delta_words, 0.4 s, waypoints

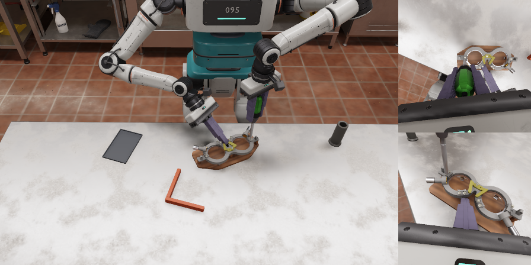R 100 959 819, 60 64 -47, -62 0 -79, 0. L 195 818 820, -1 100 0, -82 0 -57, 33. Base. Camera 984, 0 74 67, 100 0 0

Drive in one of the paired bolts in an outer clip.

R left 4 down 14 away 2 tipaway 2 tipleft 1 L right 1 down 5 near 1 tipaway 0 close 23 B500500500
